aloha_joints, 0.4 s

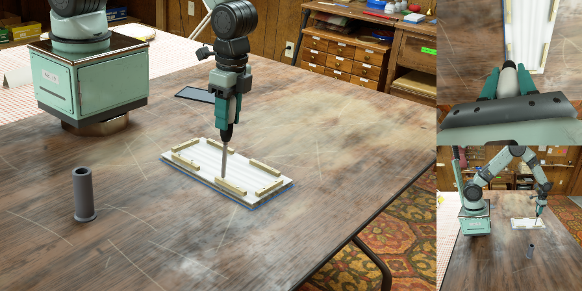R joints -6 41 -4 100 3 40 -7, 501 -10 180, 0 -1 -100, -12 99 -1, 35. Camera 1155 -823 655, -57 68 -46, 75 66 5
[-0.099, 0.722, -0.073, 1.737, 0.056, 0.695, -0.123, 0.37]

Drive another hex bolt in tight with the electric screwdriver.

[-0.094, 0.725, -0.068, 1.745, 0.060, 0.681, -0.128, 0.26]
